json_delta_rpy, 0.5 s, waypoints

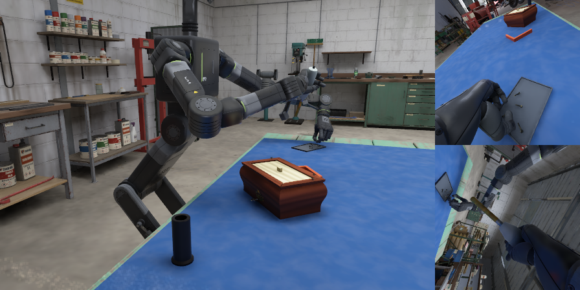R 518 16 319, 79 61 -11, -56 78 29, 0, tips 18 67 115, 21 79 126, 4 43 122, -12 59 120, -28 69 109. L 492 389 25, -25 -7 -97, -39 92 3, 8, tips 17 -31 106, 18 -64 108, 6 -43 74, -10 -41 66, -22 -39 59. Base. Camera 580 -1256 401, -34 91 -24, 94 34 -1

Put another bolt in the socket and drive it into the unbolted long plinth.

{"right": {"position": {"x": -0.1, "y": -0.3, "z": 0.4}, "rotation": {"roll": -0.1, "pitch": 0.3, "yaw": 0.0}, "thumb": {"thumb_x": 1.6, "thumb_y": 20.8, "thumb_z": -14.6}, "index": {"index_x": 0.0, "index_y": -6.0, "index_z": 0.0}, "middle": {"middle_x": 1.2, "middle_y": -8.3, "middle_z": -4.3}, "ring": {"ring_x": 0.1, "ring_y": 0.5, "ring_z": -0.2}, "little": {"little_x": 0.0, "little_y": -1.1, "little_z": 0.0}}, "left": {"position": {"x": -0.9, "y": 0.2, "z": 2.1}, "rotation": {"roll": -0.1, "pitch": -0.3, "yaw": 11.7}, "grip": 0.09, "thumb": {"thumb_x": 0.1, "thumb_y": 0.8, "thumb_z": 0.1}, "index": {"index_x": -0.4, "index_y": 0.0, "index_z": -0.1}, "middle": {"middle_x": -0.1, "middle_y": 0.0, "middle_z": 0.1}, "ring": {"ring_x": 0.0, "ring_y": 0.0, "ring_z": 0.1}, "little": {"little_x": -0.1, "little_y": 0.0, "little_z": -0.2}}, "base": {"forward": 0.0, "left": -0.1, "turn_left": 0.0}}
